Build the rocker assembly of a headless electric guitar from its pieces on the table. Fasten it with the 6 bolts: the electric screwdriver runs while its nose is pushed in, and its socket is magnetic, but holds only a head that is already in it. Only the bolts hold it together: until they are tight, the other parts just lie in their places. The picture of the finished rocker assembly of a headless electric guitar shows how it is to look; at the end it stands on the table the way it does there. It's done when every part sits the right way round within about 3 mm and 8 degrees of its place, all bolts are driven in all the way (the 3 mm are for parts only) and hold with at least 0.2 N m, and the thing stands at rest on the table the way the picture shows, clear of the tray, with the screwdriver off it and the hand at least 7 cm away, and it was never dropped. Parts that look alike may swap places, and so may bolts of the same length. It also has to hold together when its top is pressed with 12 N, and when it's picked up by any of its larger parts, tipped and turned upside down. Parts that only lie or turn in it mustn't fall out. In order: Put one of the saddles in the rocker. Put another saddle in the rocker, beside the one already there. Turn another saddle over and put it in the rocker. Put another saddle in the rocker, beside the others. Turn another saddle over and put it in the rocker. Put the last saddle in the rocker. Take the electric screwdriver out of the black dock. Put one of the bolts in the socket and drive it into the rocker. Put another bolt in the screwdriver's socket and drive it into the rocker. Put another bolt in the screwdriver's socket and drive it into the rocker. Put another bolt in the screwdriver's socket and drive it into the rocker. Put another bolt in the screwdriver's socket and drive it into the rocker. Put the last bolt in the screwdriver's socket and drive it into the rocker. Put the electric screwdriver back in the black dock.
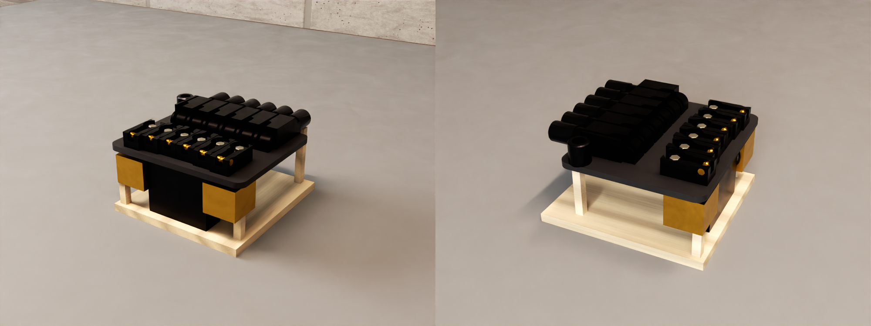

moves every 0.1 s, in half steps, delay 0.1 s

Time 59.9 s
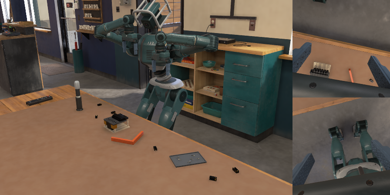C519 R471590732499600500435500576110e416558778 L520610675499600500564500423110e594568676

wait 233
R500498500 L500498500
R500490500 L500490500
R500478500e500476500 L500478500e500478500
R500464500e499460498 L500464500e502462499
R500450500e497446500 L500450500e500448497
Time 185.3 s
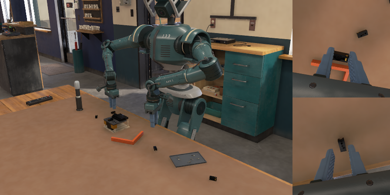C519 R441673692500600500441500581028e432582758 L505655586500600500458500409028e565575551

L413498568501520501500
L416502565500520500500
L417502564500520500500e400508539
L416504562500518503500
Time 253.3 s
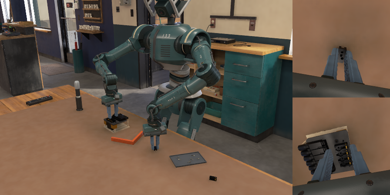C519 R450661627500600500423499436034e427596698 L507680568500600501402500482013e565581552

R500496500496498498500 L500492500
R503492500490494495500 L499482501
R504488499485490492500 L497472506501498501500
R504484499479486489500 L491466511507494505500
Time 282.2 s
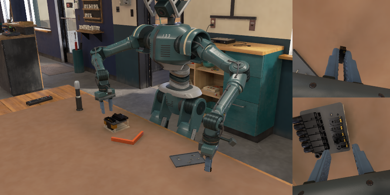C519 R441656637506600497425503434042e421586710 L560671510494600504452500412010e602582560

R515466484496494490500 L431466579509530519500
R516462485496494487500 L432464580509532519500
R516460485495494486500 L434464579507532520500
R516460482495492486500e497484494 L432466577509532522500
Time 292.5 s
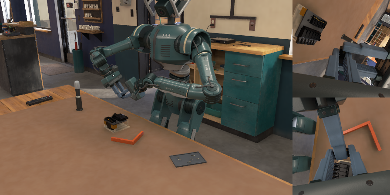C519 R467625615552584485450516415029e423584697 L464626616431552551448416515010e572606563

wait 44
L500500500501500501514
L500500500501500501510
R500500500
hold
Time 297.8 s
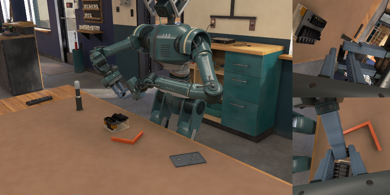C519 R467625616552584485450516415029e423584697 L465625615431551552449415515020e574605562

L531482472
R499502501501500501500 L540484464
R494510503503502503500 L549486456
R490522504505506509500 L554492446
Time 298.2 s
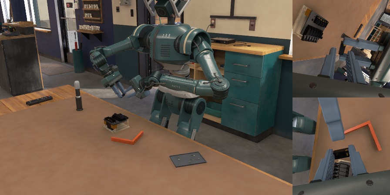C519 R467625616552584485450516415029e423584697 L472622610431551552449415515020e582599560

R484540506509510516500 L558496439
R480552510513512523500 L559498434
R475560514514514528500 L551496437
R471564516516514529500e500494492 L541494450
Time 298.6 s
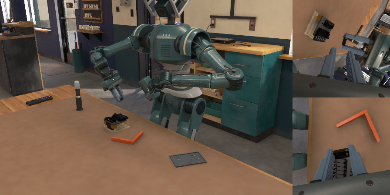C519 R463633617542590488443516419029e423585697 L484620597431551552449415515020e597588560

R468566515514516530500 L526498466
R467566517513516532500 L515500481
R471564518511516530500
R475562517511516527500
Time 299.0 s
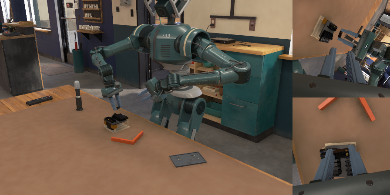C519 R457647620520598494432510428029e423585695 L490620589431551552449415515020e603582561

R481556512509514525500
R487548506506510519500
R493540504502506511500
R496530501
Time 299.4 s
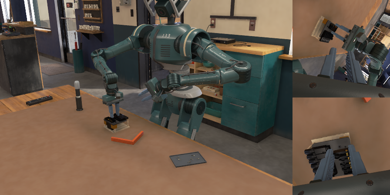C519 R452659623503600499424501435029e425588692 L491620589431551552449415515020e603582561

R497520500
R501510499500500500500
hold
R500500500
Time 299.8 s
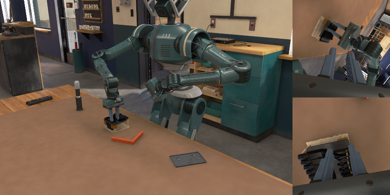C519 R452664623500600499423500436029e426590692 L490620589431551552449415515020e603582561

hold
hold
R500500500
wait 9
R499504501
R499508501
R499510501
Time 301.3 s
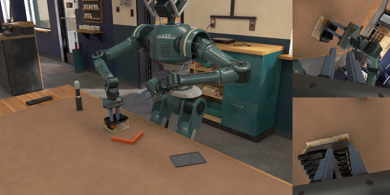C519 R452664623500600499423500436029e426590692 L491620589431551552449415515020e603582561

R499508501
R499508501
R499508501
R499510501
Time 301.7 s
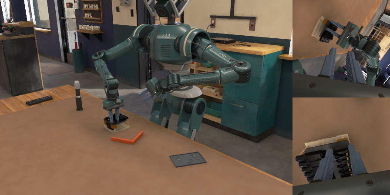C519 R452666623500600500423500436029e426591692 L491620589431551552449415515020e603582561

R500508500
R500508500
hold
hold
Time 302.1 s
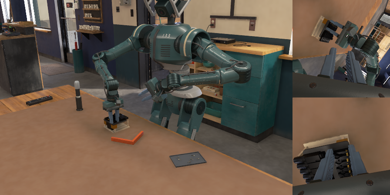C519 R451668624500600499423500436029e427592692 L491620589431551552449415515020e603582561

R500500500
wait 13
R500500500500500500514
R499500501500500500505
hold
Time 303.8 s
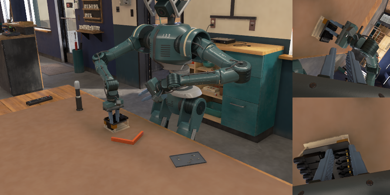C519 R452668624500600500423500436035e427592692 L491620589431551552449415515020e603582561

R500500500
hold
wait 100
L501500499500500500540
R500494500 L506506492497500497540
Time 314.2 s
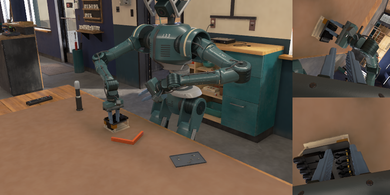C519 R451668624500600500423500436034e427592692 L491620589431551552449415515021e603582561

R499488501 L515514481493500493540
R496476504500502500500 L529526463487500485540
R494466511500504500529 L541538450483502478540
R482458527500512500500 L551546440479502473540
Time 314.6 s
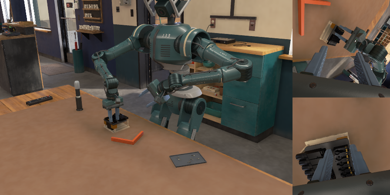C519 R451664624500600499422500437034e426590693 L495623583435559548442421520057e605580562

R468458542500522500500 L557552432476502470540
R453462561500530500500 L560552427475502469539
R444468572500536500500 L560550424475502469500
R438470578500538500500 L559550422475502469500
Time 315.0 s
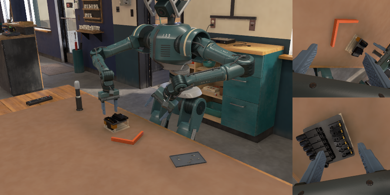C519 R443656635500600499413500451063e422586703 L507634569451579537428439533093e607575562

R438470578501538499500e489472586 L559550422476502468500
R440468576501538499500 L562550422476502468500
R442466576501540501500 L563550424475502469500
R440464576501540501500 L560546424475504469500
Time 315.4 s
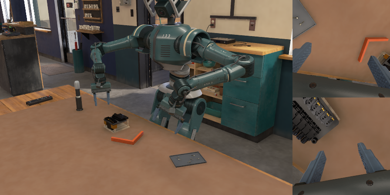C519 R430649651500600499403500478063e419581722 L520645552471593522417464543110e607576562

R437466576500538500500 L556542422477504469500
R437470576501538499500 L553538428479502471500
R438472575501540499500 L553534439480502475500
R438470575500540500500e521472565 L539526457485502481500
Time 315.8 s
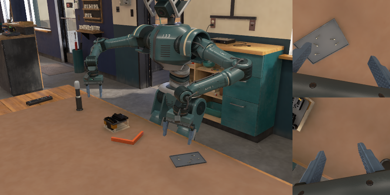C519 R417642667500600499400500506063e422576740 L532653537492599507413490549110e604579561

R437468576500538500500 L521520473491502487500e492504497
R437466576500538500500 L508510488495500494500
R437466576500538500500 L503502494
R438468575501538501500
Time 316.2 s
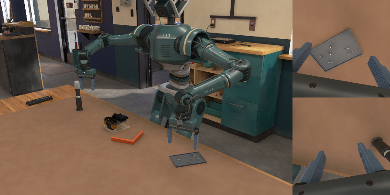C519 R404635683500600499406500535063e427570753 L536656531500600501413499550110e603580560

R438468575501540501500
R438466578501540499500
R441466581500538500500
R445468574500534500500
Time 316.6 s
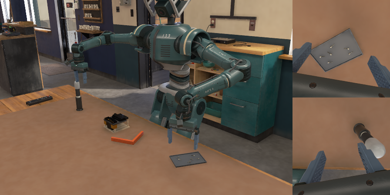C519 R390628699500600499420500560063e432567761 L536656531500600501413499550110e603580561

R452474563500532500500
R464482543500524500500
R479488527501514501500
R489494512501506501500
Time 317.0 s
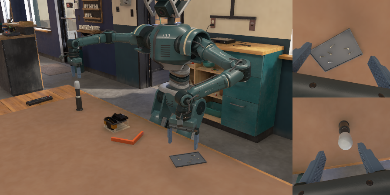C519 R381623711500600499434501575063e434566765 L536656531500600501413499550110e603580560

hold
R500500500
hold
hold
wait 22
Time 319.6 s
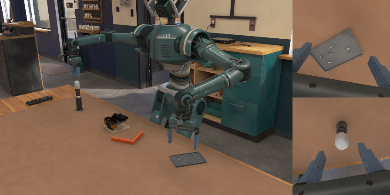C519 R381622712499600500435500576063e435566765 L536656531500600501413499550110e603580561

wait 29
L500500500500500500460
R500508500 L500502500500498500460
R500516503 L501504501500492500460
R501530504 L504506504500484500460
R501542504 L507508507500476500460
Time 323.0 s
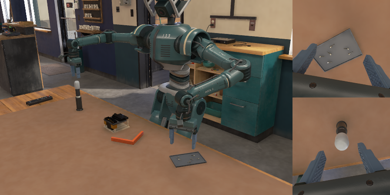C519 R381624712499600500435500576063e435566765 L536657532500600501412499548086e603580561

R501554501 L509510510500468500460
R500558500500500500486 L509510513500464500460
R499556501 L511510515500464500460
R499552501 L511512515500464500461
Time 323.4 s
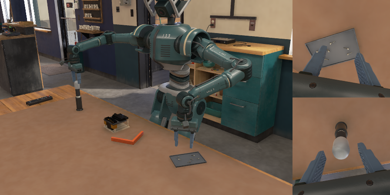C519 R381635713500600500435500576060e434567765 L538659534500600501404499528050e604579561

R499546499 L509512513500462500500
R499540499 L509512513500462500500
R500528500 L511512512500462500500
R501516501e497496497 L509512513500464500500
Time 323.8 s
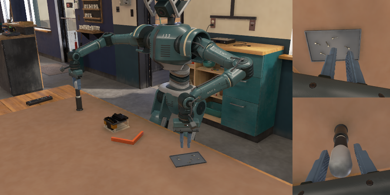C519 R380645713500600500435500576049e433570763 L541661537500600501400500500014e606578562

R501508501 L508510512500464500500
L507510510500462500500
L508510509500462500500
L511510512500462500500
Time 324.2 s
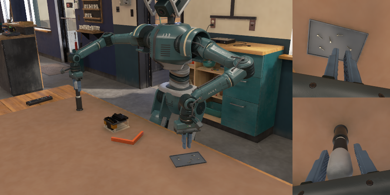C519 R381647713499600500435500576049e433569763 L543664539499600501404499473011e607577562

L511510512500464500500
L509512513500464500500
L509512513501462499500
L508510512500462500500
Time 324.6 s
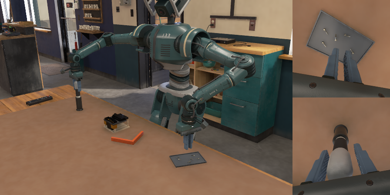C519 R381647713499600500435500576049e433569763 L545666542499600500415500448011e608576563

L509510510500462500500
L508510512500464500500
L508512512500464500500
L509512513500462500500
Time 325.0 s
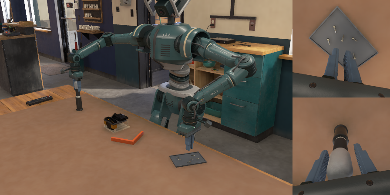C519 R381647713499600500435500576049e433569763 L547668545499600500432500426011e609576563

L511512512500462500500
L509510513500464500500
L508512512500464500500
L507516510500466500500
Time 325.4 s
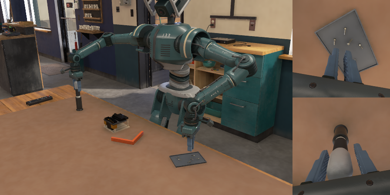C519 R381647713499600500435500576049e433569763 L549670547499600500455500411011e610575564

L504520510500472500500
L502520509500482500500
L501518504500490500500
L501514499
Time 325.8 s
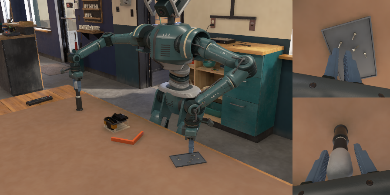C519 R381647713499600500435500576049e433569763 L550674550499600500474500403011e609577564

L501508499
hold
L500500500
R500500500500500500460
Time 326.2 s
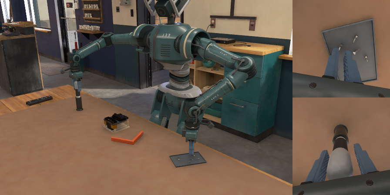C519 R381647713499600500435500576049e433569763 L550676550499600500476500403011e609578564

R501500499500500500460
R501500499500500500460
R500500500500500500466
hold
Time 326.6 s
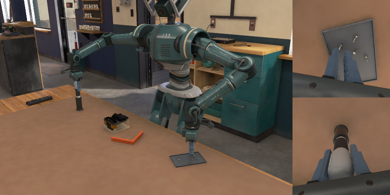C519 R381647713499600500435500576035e433569763 L550676550499600500476500403011e609578564

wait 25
L500502500
L500506500
L501508501
L503510503
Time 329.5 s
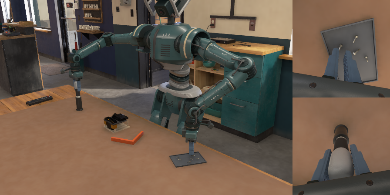C519 R381647713500600499435500576035e433569763 L550677550499600500476500403011e609579564

L503512503
L503512503
L501510501
L501510501
